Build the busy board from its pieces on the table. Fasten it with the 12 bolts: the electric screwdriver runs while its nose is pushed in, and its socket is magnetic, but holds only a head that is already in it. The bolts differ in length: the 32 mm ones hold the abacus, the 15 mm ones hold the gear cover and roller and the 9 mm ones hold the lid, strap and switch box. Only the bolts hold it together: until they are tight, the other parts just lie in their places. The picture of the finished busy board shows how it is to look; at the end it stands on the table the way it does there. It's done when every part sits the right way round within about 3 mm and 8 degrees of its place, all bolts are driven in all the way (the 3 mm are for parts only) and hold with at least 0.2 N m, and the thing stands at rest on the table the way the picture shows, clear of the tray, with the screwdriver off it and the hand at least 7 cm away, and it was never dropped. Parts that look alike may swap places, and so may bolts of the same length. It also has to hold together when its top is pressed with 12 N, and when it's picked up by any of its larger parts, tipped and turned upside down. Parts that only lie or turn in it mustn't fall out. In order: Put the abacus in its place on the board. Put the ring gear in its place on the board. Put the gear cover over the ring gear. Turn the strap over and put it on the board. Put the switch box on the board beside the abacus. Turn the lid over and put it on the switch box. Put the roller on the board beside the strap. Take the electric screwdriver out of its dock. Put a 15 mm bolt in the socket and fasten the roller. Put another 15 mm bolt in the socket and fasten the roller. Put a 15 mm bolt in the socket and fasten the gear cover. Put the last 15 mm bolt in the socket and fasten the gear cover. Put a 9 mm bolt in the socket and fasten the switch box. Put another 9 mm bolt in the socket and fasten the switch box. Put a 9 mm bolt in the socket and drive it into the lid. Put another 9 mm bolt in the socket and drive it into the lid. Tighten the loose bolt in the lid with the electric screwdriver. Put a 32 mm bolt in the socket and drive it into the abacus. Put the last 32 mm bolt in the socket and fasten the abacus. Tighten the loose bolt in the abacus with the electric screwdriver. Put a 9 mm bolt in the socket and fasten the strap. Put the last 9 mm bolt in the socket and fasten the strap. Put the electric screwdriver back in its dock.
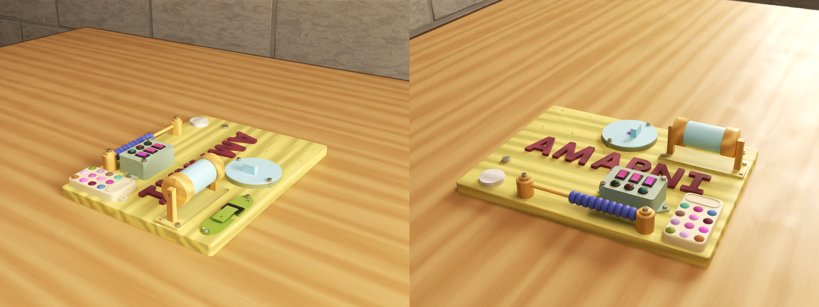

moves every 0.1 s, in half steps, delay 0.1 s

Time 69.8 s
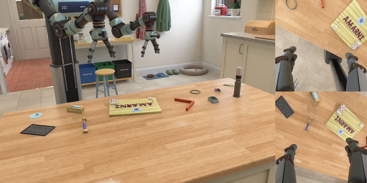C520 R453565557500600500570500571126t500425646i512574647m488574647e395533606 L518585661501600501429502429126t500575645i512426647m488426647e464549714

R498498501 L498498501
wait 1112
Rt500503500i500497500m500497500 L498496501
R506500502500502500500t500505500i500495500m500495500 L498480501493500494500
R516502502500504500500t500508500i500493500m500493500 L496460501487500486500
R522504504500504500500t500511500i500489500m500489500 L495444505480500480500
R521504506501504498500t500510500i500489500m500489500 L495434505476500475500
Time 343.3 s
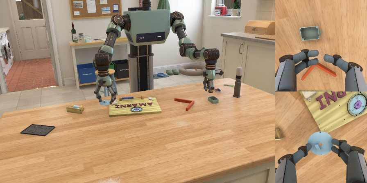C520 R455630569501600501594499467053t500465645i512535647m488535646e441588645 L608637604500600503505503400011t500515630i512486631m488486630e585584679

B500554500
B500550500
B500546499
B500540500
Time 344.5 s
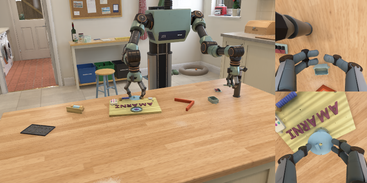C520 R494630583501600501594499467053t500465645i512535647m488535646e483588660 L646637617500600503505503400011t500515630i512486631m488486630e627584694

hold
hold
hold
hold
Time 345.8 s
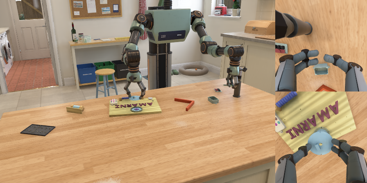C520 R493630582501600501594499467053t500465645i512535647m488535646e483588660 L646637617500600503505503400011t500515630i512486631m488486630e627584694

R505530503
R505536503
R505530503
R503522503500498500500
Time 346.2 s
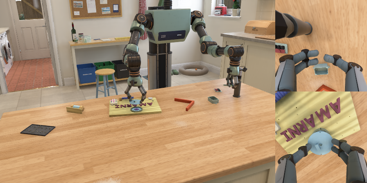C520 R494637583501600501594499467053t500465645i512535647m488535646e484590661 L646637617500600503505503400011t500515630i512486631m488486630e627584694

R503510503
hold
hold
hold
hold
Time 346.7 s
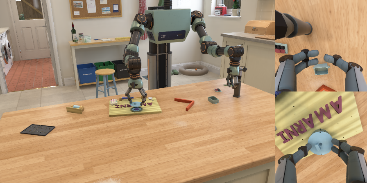C520 R494640583501600501595499468053t500465645i512535647m488535646e485590661 L646637617500600503505503400011t500515630i512486631m488486630e627584694

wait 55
R501502502
R501514504498500499500
R501524504
R501524504498498501500
R501516504
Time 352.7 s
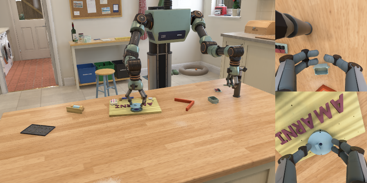C520 R495643583502600500595499468053t500465645i512535647m488535646e485591662 L646637617500600503505503400011t500515630i512486631m488486630e627584694

R501506504
hold
hold
hold
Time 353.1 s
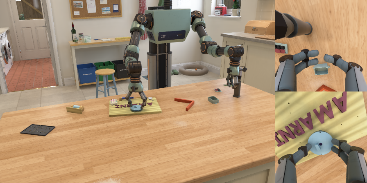C520 R495645583501600500595499469053t500465645i512535647m488535646e485592663 L646637617500600503505503400011t500515630i512486631m488486630e627584694

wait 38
R499498502
R499500502
R500500500
R501500502
R501500502
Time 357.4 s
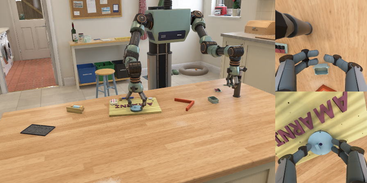C520 R494646583501600500595499469053t500465645i512535647m488535646e486592663 L646637617500600503505503400011t500515630i512486631m488486630e627584694

R501502502
R501502502
hold
R501500502
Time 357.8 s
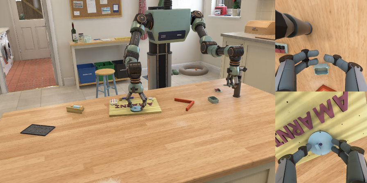C520 R494647583501600500595499469053t500465645i512535647m488535646e486592663 L646637617500600503505503400011t500515630i512486631m488486630e627584694

R501502502
R501502502
R501496502
hold
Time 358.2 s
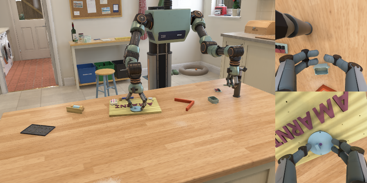C520 R495647583501600500595499469053t500465646i512535646m488535646e486592663 L646637617500600503505503400011t500515630i512486631m488486630e627584694

hold
hold
hold
hold
hold
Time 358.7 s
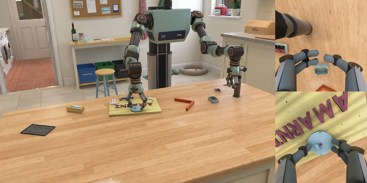C520 R495647583501600500595499469053t500465646i512535647m488535646e486592663 L646637617500600503505503400011t500515630i512486631m488486630e627584694

hold
R499498502
hold
R499498502
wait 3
R501500502
hold
R501498504
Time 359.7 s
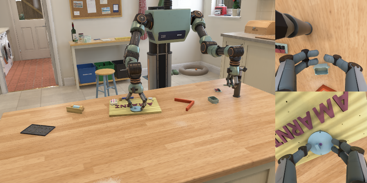C520 R495647583501600500595499469053t500465646i512535647m488535646e486592663 L646637617500600503505503400011t500515630i512486631m488486630e627584694

hold
hold
R499498504
hold
hold
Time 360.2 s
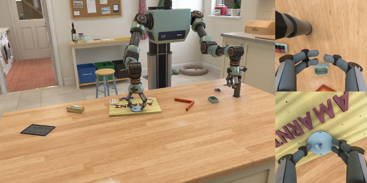C520 R494647583501600500595499469053t500466646i512535647m488535646e486592663 L646637617500600503505503400011t500515630i512486631m488486630e627584694

R499498502
hold
R500498500
Rt500504500i500496500m500496500
R501500502
Rt500504499
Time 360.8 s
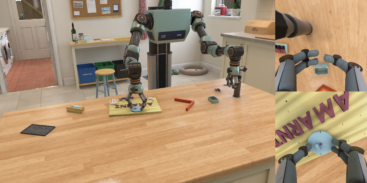C520 R494648583501600500595499469051t500467646i512535647m488535647e486592663 L646637617500600503505503400011t500515630i512486631m488486630e627584694

hold
Ri500496499m500496499
Ri500498500m500498500
R499500504t500499500i500499500m500499500
hold
Rt500498500i500501500m500501500
hold
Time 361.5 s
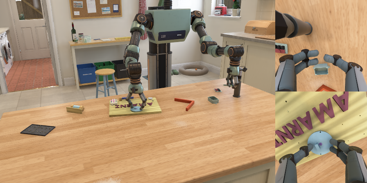C520 R494647583501600500595499469044t500469645i512531646m488530646e486592663 L646637617500600503505503400011t500515630i512486631m488486630e627584694

Rt500498501
Rt500498501i500501501m500501501
R499498502t500496501i500504501m500504501
Rt500494500i500506500m500506500
Rt500493500i500506500m500506500
R501498502i500505500m500505500
hold
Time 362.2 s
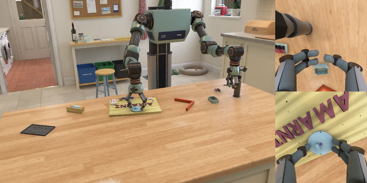C520 R494647583501600500595499469057t500462645i512536646m488536646e486592663 L646637617500600503505503400011t500515630i512486631m488486630e627584694

R501496502
hold
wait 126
R501484502 L501484502
R501466504 L501466502t500501499i500499500m500499500
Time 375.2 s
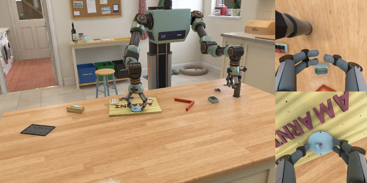C520 R494647583501600500595499469061t500460645i512538647m488538647e486592663 L646637617500600503505503400011t500515630i512486631m488486630e627584694

R501446504 L500444508498500499500
R499432504 L499428518494500498500t500502500i500498500m500498500
R499438504 L499442535488500497500t500504500i500495500m500496500
R501458504 L498470553482500497500t500504500i500496500m500496500
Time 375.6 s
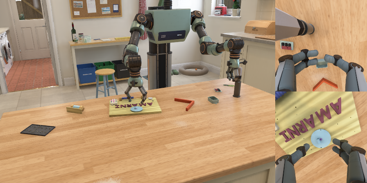C520 R494635583501600499595499469061t500460645i512538647m488538647e484591662 L646624619501600499505499400014t500516629i512485631m488485630e626585695

R501472502 L498490562480502497500
R499478502 L498496570477502494500t500506500i500495500m500494500
R499488502 L497500580475500493500t500505500i500495500
L497504588472502495500
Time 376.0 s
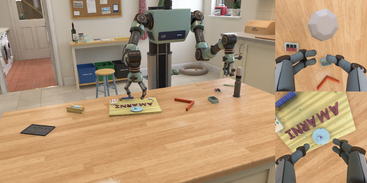C520 R494630583501600500595499469061t500460645i512538647m488538647e483589661 L645622632505598482504482402024t500522629i512480631m488480630e621600708

L502504594473504493500t500505500i500495500m500495500
L509504598479506494500i500496500
L530502591493514496500
L550502584507520496500
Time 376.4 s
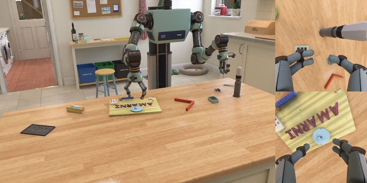C520 R494630583501600500595499469061t500460645i512538647m488538647e483589661 L646623652508593465498465406035t500527629i512475631m488475631e618613732

L560500576517522498500
L558500576521522499500
L557498575521522499500
L556498577523522500500
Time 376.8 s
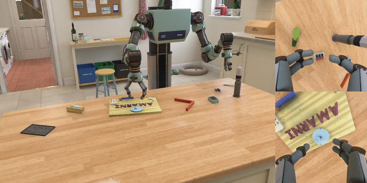C520 R495630583501600500595499469061t500460645i512538647m488538647e483589661 L658623669505597475482476405036t500527629i512474631m488474631e643611749

L555500579525522500500
L554504577526520503500
L553508572526518503500
L548520562522516502500
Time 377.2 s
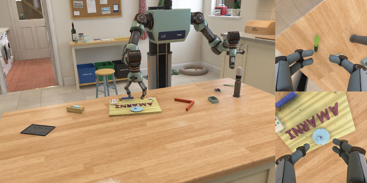C520 R494630583501600500595499469061t500460645i512538647m488538647e483589661 L670624686502600493467494406036t500527629i512474631m488474631e667598763

L525548538514508502500
L504566516
L497558505
L498536501
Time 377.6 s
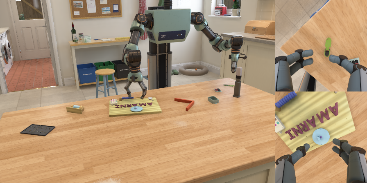C520 R494630583501600500595499469061t500460645i512538647m488538647e483589661 L675635693500600502462502407036t500527629i512474631m488474631e670594770

L498516501
hold
hold
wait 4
B500499500
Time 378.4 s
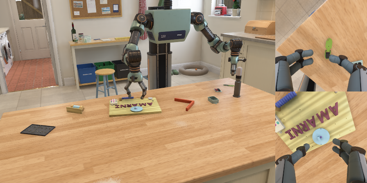C520 R494630583501600500595499469061t500460645i512538647m488538647e483589661 L675638693501600502462502407036t500527629i512474631m488474631e667596771

B500491500
B500478500
B500468500
B500470500
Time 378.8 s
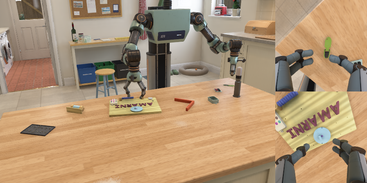C520 R492629582500600500595500469061t500460645i512538647m488538647e479589660 L672639692500600501462501407036t500527629i512474631m488474631e663596769

B500483500
hold
hold
hold
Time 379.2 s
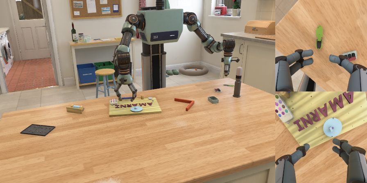C520 R481631579502600500595499469061t500460645i512538647m488538647e471589657 L661638688502600502462502407036t500527629i512474631m488474631e655596766

hold
hold
hold
hold
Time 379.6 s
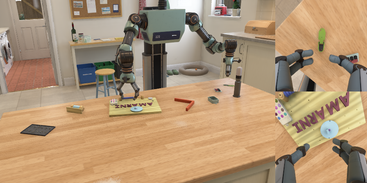C520 R483630579501600500595499469061t500460645i512538647m488538647e472589657 L663638689501600501462502407036t500527629i512474631m488474631e656596767

hold
hold
hold
hold
